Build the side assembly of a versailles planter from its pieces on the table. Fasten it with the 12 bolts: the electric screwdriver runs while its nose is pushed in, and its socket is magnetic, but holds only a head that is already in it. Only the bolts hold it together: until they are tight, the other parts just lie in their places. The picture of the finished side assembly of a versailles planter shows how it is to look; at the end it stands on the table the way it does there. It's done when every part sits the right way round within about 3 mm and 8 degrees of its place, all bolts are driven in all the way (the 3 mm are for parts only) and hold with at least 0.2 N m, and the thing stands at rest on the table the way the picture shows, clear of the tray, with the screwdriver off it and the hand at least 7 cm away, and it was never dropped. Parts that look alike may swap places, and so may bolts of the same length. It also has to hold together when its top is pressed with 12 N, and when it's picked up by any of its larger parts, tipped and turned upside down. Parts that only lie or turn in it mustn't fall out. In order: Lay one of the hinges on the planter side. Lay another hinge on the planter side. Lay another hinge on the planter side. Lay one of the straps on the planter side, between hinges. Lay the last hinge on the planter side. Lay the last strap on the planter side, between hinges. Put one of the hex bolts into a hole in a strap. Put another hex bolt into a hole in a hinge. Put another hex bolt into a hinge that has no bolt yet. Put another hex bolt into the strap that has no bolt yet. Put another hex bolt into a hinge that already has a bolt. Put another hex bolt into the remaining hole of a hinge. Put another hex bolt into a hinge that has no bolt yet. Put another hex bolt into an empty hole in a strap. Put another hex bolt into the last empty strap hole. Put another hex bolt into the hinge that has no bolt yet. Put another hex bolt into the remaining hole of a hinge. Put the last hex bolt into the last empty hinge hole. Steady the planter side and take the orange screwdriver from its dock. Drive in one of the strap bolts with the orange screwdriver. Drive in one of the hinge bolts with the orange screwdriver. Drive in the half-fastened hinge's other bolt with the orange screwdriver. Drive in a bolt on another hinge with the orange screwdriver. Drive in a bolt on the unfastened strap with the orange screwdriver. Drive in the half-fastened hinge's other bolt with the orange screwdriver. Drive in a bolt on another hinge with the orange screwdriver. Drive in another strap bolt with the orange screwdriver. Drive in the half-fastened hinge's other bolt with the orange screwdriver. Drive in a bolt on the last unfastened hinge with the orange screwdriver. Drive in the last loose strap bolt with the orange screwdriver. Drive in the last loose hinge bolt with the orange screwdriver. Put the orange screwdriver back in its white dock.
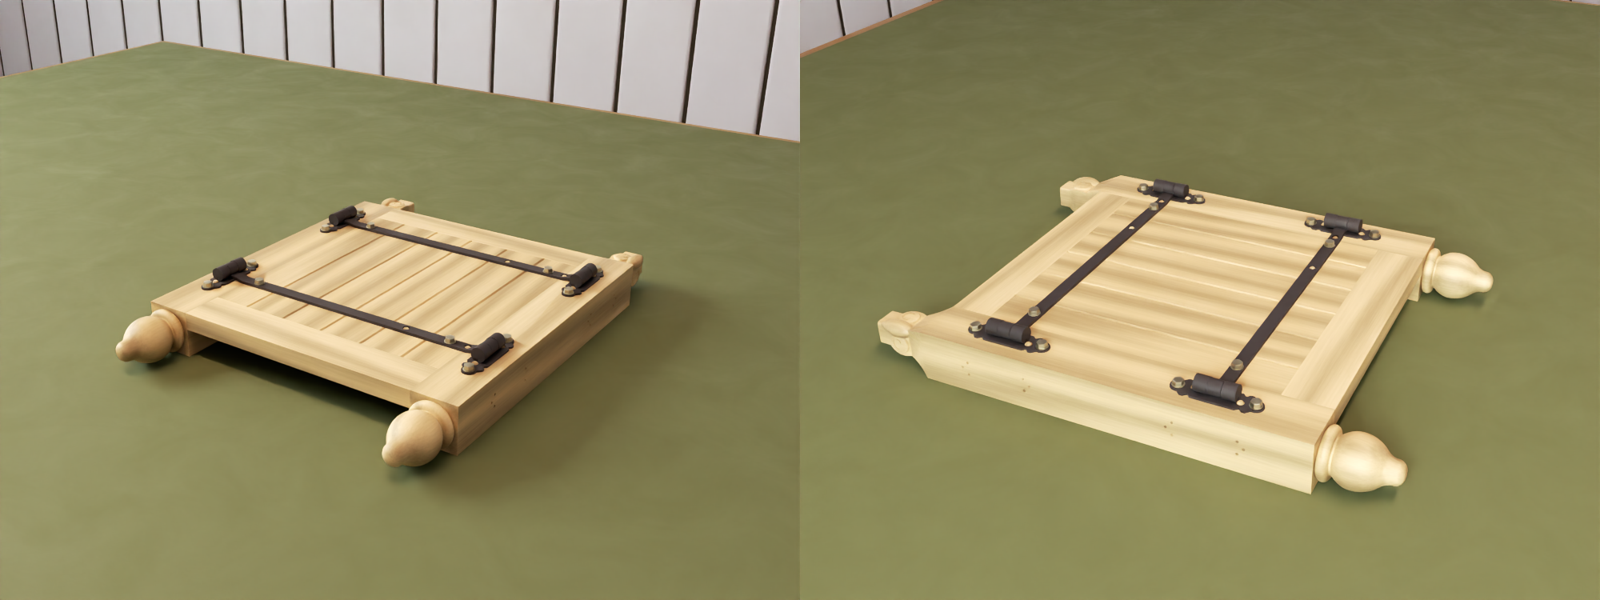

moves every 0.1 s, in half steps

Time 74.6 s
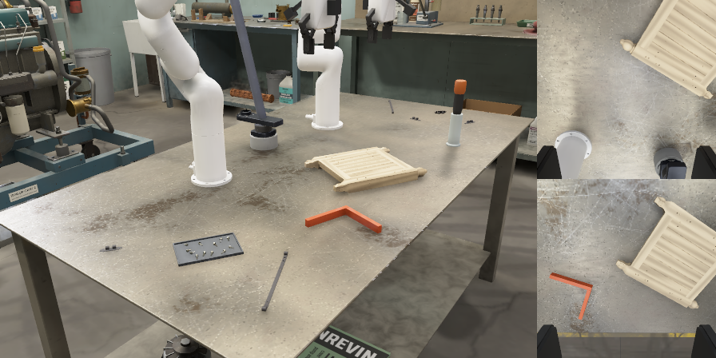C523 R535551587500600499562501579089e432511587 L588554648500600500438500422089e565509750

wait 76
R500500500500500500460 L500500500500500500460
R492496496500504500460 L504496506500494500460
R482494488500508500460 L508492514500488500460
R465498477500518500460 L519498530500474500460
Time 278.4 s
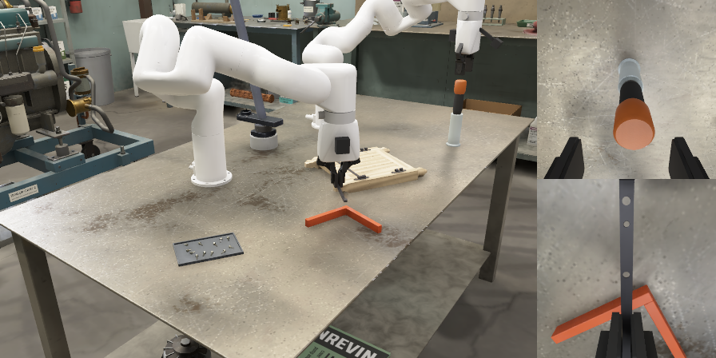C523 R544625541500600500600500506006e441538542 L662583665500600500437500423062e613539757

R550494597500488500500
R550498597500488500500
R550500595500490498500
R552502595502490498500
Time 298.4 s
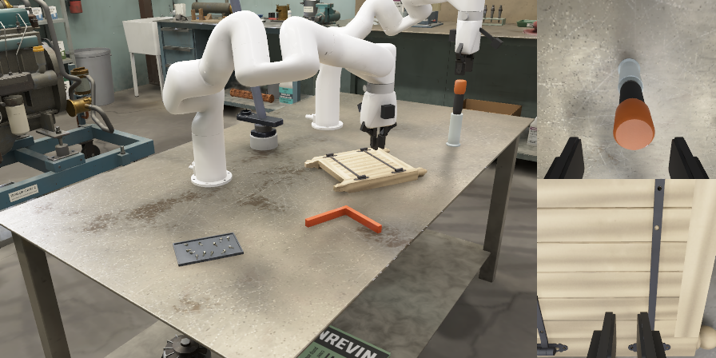C523 R580623601500600499594500535018e489538551 L662583665500600500437500423062e613539757

R467484399
R464488401
R458488401
R454488405
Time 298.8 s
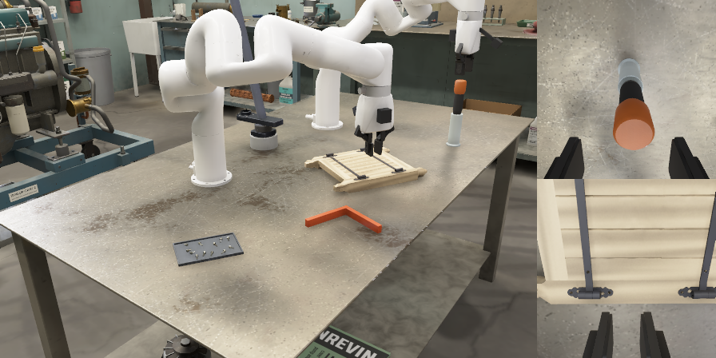C523 R573620580500600499594500535020e474537545 L662583665500600500437500423062e613539757

R452488405
R446492407500502500500
R440494405e422508484
R434494408
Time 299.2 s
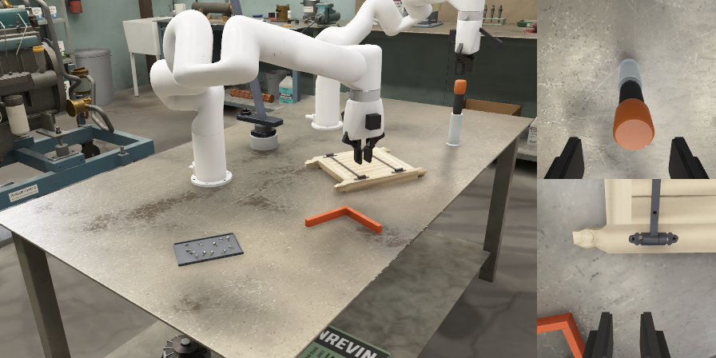C523 R563618563501600499594500535020e457537541 L662583665500600500437500423062e613539757

R432494416
R430494418
R426496418
R422496424e424514510
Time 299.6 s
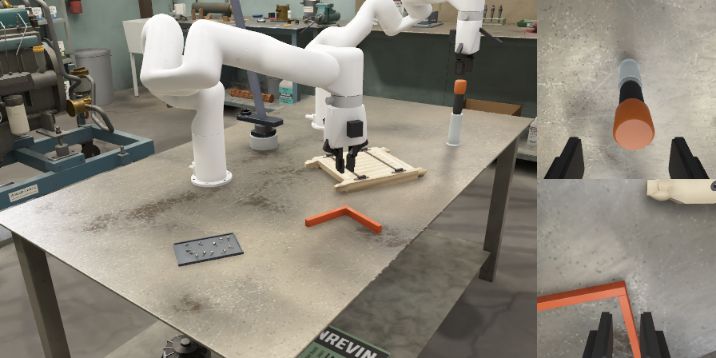C523 R549617544501600499594500534020e440538542 L662583665500600500437500423062e613539757

R418498428500502502500
R416498432
R414500438
R408500438e425518530
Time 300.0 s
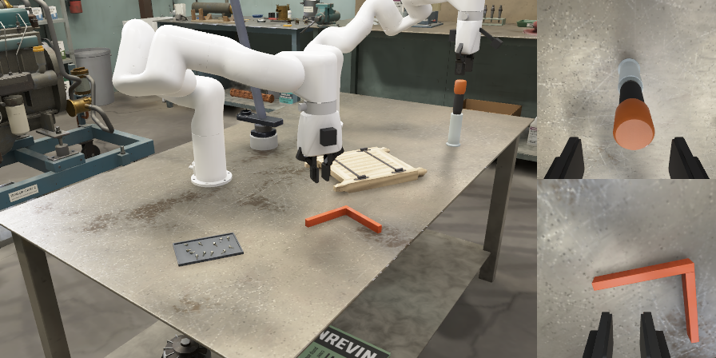C523 R529616528500600499594500534020e424541546 L662583665500600500437500423062e613539757

R407498442
R409498446
R411500446
R405502444e443520539
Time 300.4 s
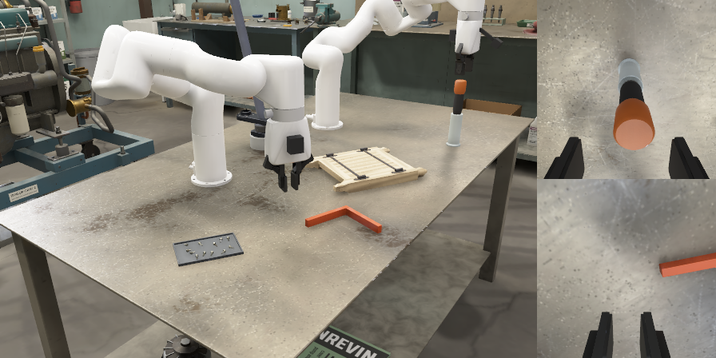C523 R510616516500600499594500534020e410544554 L662583665500600500437500423062e613539757

R399504448500502500500
R399508454
R395508455
R401508462e461520543
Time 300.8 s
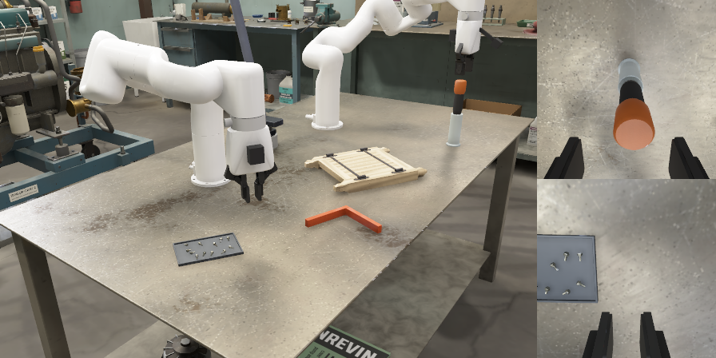C523 R488618505500600499594500533020e398548564 L662583665500600500437500423062e613539757

R407506466
R419508474
R438508482
R456508487
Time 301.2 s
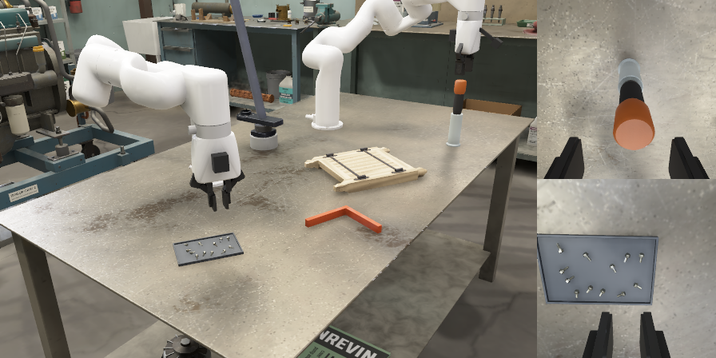C523 R471619500500600499594500533020e392552572 L662583665500600500437500423062e613539757

R466506489500502502500
R478506495
R486508496
R492506496500500500500
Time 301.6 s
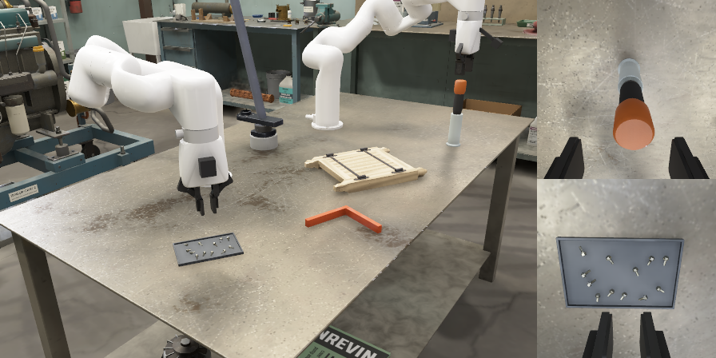C523 R465621498500600499595501532020e391552574 L662583665500600500437500423062e613539757

hold
hold
hold
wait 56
R500494500502502500500
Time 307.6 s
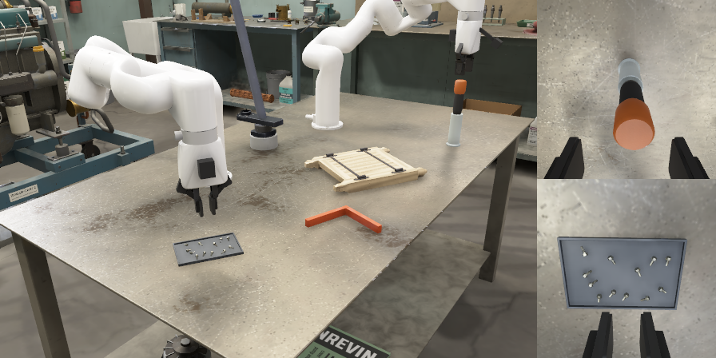C523 R465621498500600499595501532020e391552574 L662583665500600500437500423062e613539757

R500480500504504502500e504498492
R500470498510512504500
R500466498520524504500
R502470500528536505500
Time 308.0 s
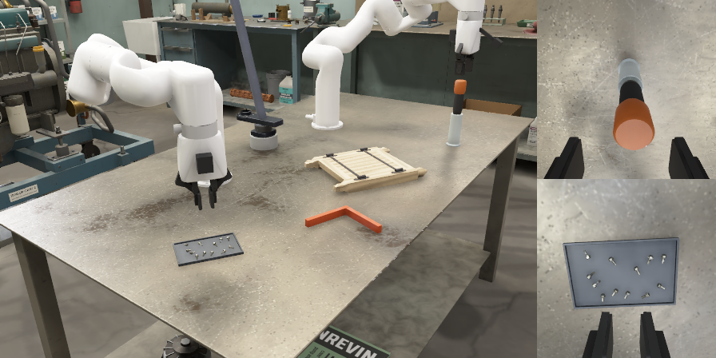C523 R465616498498600507597500523020e393550571 L662583665500600500437500423062e613539757

R502478500536546505500
R504486502540550501500
R498492500542554497500
R498494500540554495500
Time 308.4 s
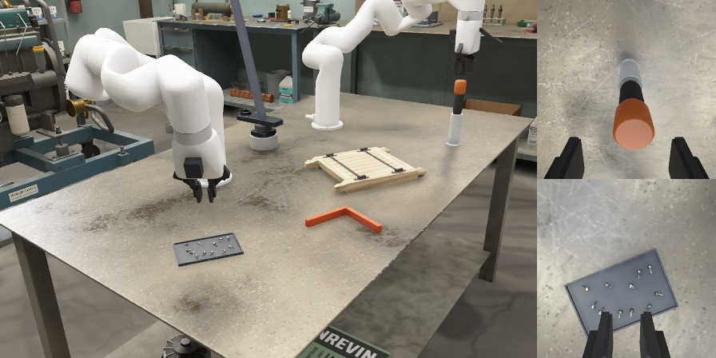C523 R465612498505594533599499488020e400547563 L662583665500600500437500423062e613539757

R496500498538552491500
R496504498536552487500
R494506498534554485500
R494506498530556481500
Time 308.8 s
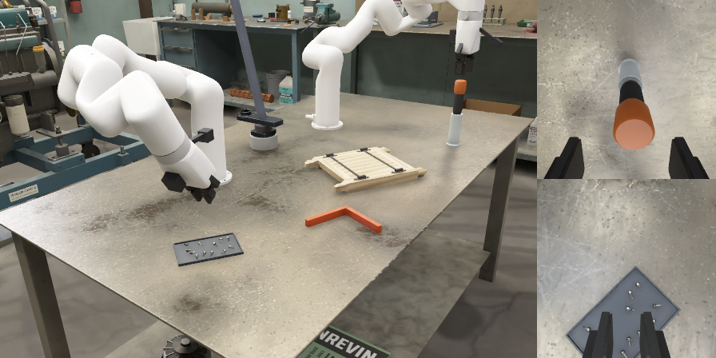C523 R465612498528582550587500451020e400551560 L662583665500600500437500423062e613539757

R490510500527556479500
R488512502525558477500
R492512502519556476500
R490516504515558474500
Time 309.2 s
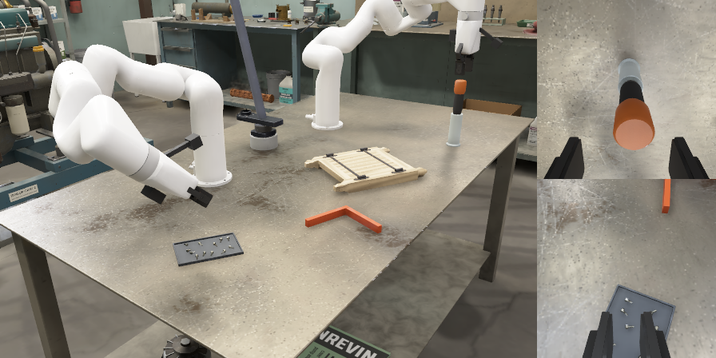C523 R463614498560566545560500420020e391558569 L662583665500600500437500423062e613539757

R488520506513560474500
R490520506509560476500
R492522508505562478500
R490524510502564480500
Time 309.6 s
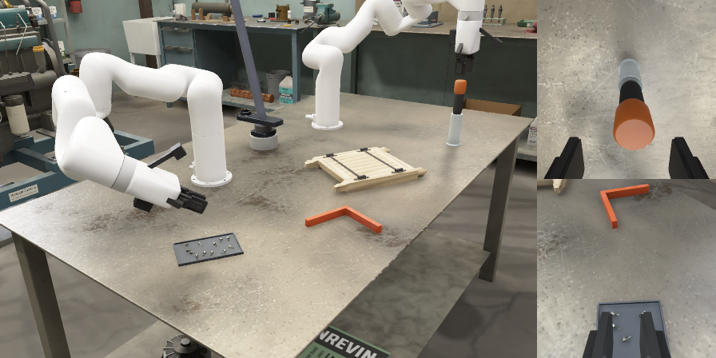C523 R461619499584551518521501402020e382566589 L662583665500600500437500423062e613539757

R492524510500564484500
R492530512498568488500
R496530510496566496500
R496536512498566500500
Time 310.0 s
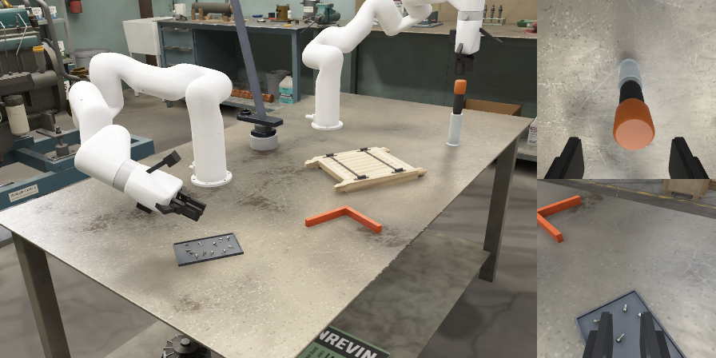C523 R459625500587544477474501403020e382569613 L662583665500600500437500423062e613539757

R498534510498562500500
R496536510498556500500
R500532510498546502500
R500528506498534502500
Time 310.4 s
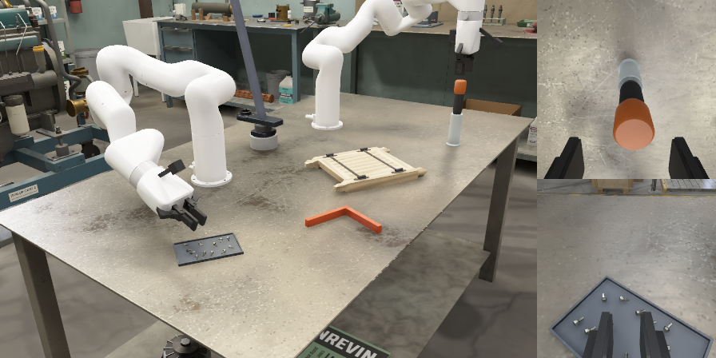C523 R458632502572543445439501421020e384565621 L662583665500600500437500423062e613539757

R500526504498522502500
R500524502498514502500
R502518502
R502512502500504500500
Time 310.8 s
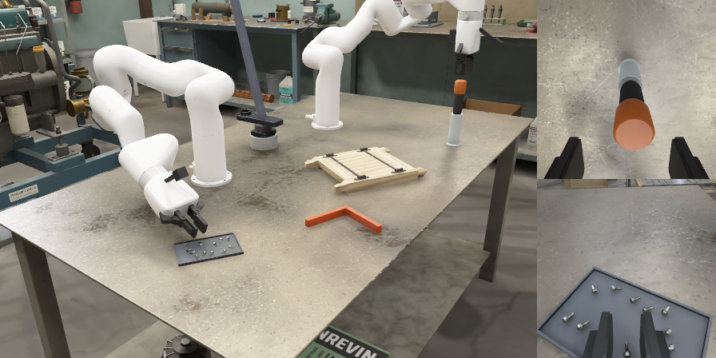C523 R458636503565543437431500428020e383566618 L662583665500600500437500423062e613539757

hold
R502500500500500500500
hold
hold
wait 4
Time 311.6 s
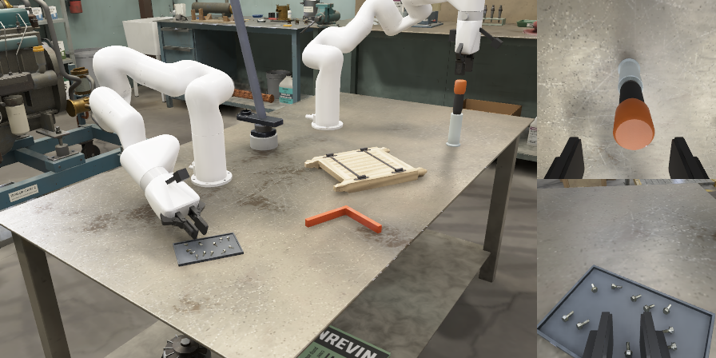C523 R458637503565543437430500428020e383566618 L662583665500600500437500423062e613539757

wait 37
R500500500500500500491
R500502500500496500500
R498506500500492500500
R496512500500490500500
R500514500500490500500
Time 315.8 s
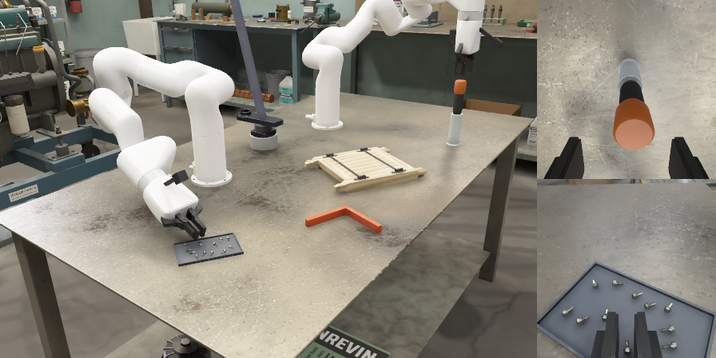C523 R458638503567543440434500425011e383568619 L662583665500600500437500423062e613539757

R498516500
R500514500
R500510498
R500506498
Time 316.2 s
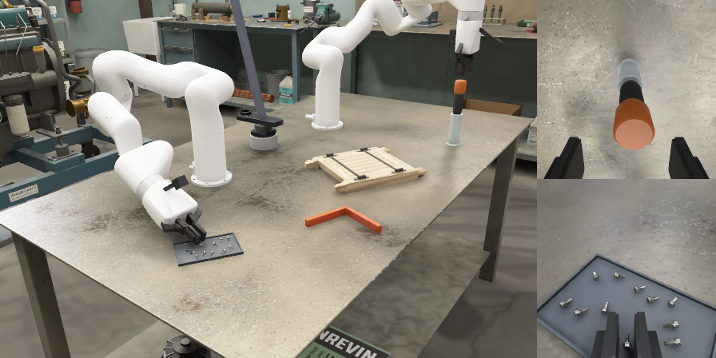C523 R458641503569543442435500424011e382570618 L662583665500600500437500423062e613539757

R500506500
hold
R500502500
R500500500500500500489
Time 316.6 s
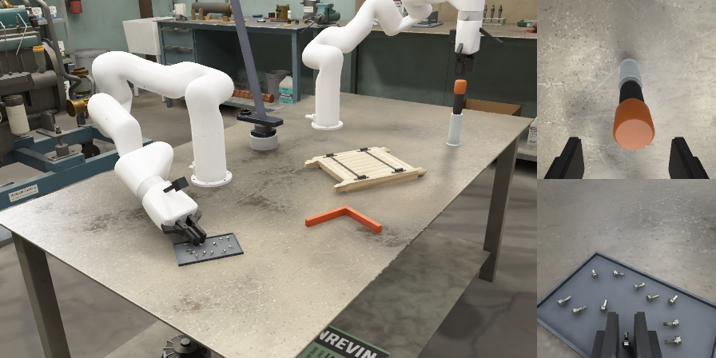C523 R458642502569543442435500424011e382570618 L662583665500600500437500423062e613539757

R500500500
hold
hold
hold
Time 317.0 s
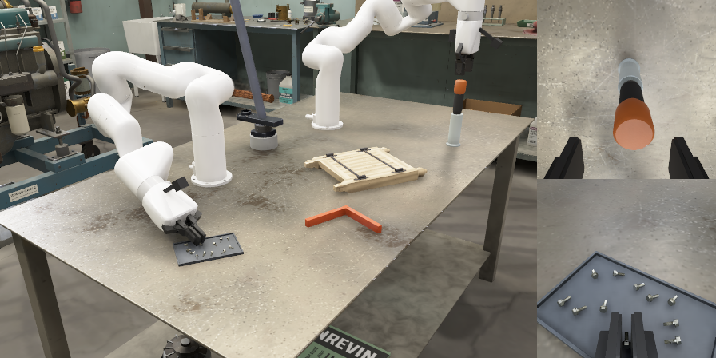C523 R458642502569543441435500424007e382570618 L662583665500600500437500423062e613539757

hold
hold
hold
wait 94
R500492500
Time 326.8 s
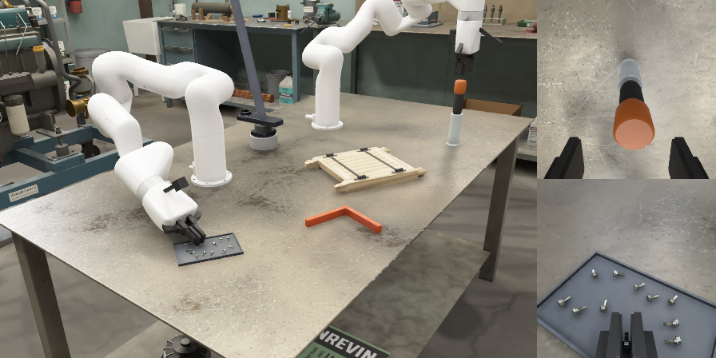C523 R458642502569543442435500424006e382570618 L662583665500600500437500423062e613539757

R502480500502500502500
R514468504508500510500
R534458507516500520500
R560454515527500531500
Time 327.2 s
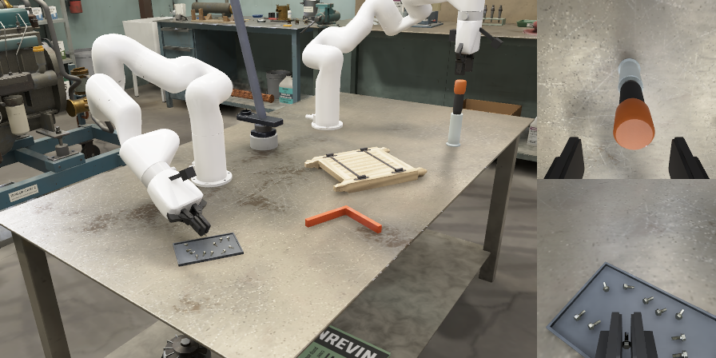C523 R462634503564554446435500424006e385556612 L662583665500600500437500423062e613539757

R583458522535500541500
R595466528539500545500
R597472532539500547500
R597480538541500547500
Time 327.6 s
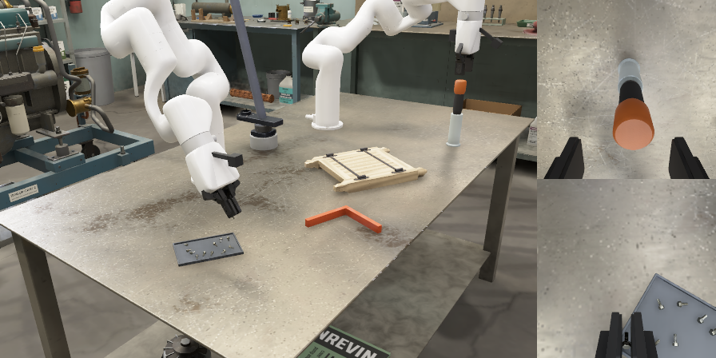C523 R481628510540585465435500424006e417516596 L662583665500600500437500423062e613539756

R599484544541500545500
R593486548539500541500
R591484552535500539500
R589484556531500535500
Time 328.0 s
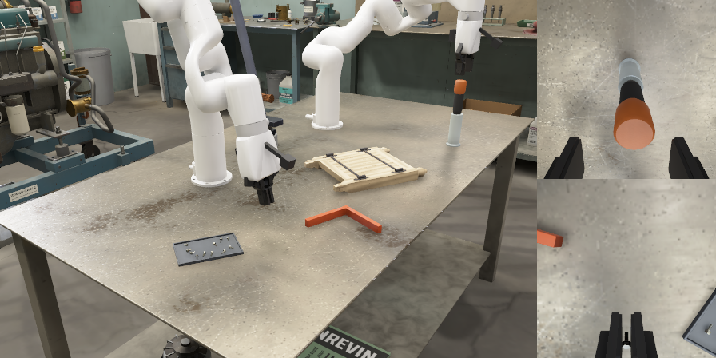C523 R500626520513599489434501425006e442507597 L662583665500600500437500423062e613539757

R591484560529500531500
R588486566525500527500
R582486570518500520500
R578486578514500514500
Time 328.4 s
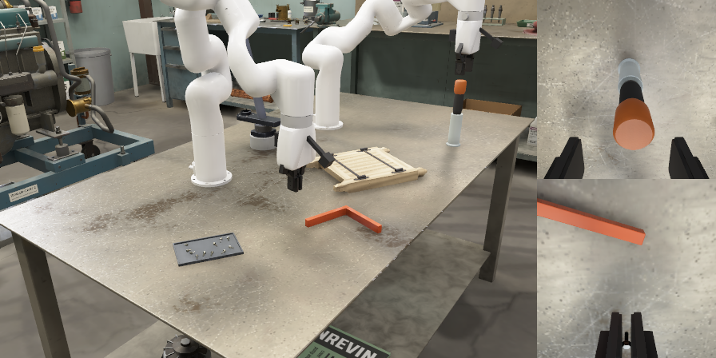C523 R518624535495600505433501426006e455506594 L662583665500600500437500423062e613539757

R570486582508502508500
R562488582
R560490587
R552494591
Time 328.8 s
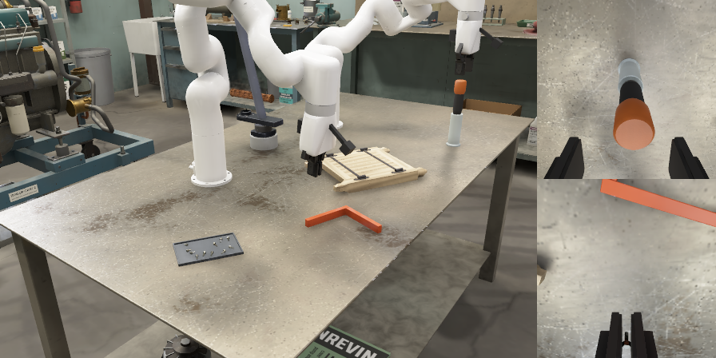C523 R530622553492599507433500426006e457506596 L662583665500600500437500423062e613539757

R550496599502502500500
R548498601
R546502601
R543504605
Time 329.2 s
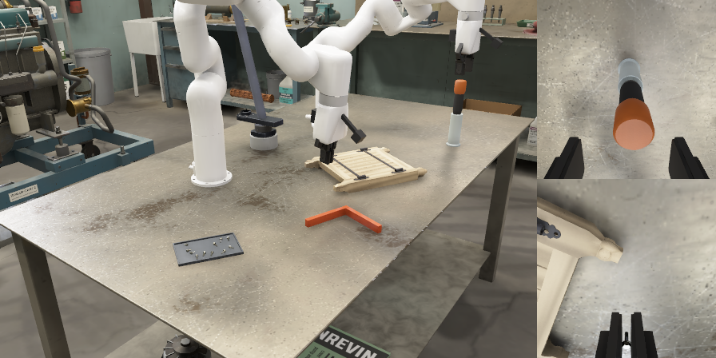C523 R540622575492599508432500427006e458506598 L662583665500600500437500423062e613539757

R537504603500502498500
R533504607
R525506603500502500500
R523508601
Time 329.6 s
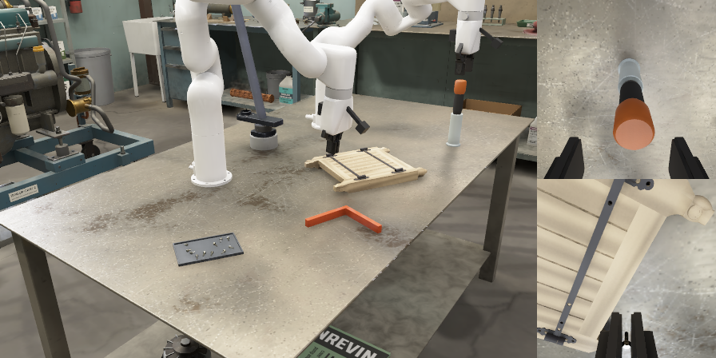C523 R546623597493599508431501428006e460506600 L662583665500600500437500423062e613539757

R520512594
R512516580
R508516564
R505514542500502498500
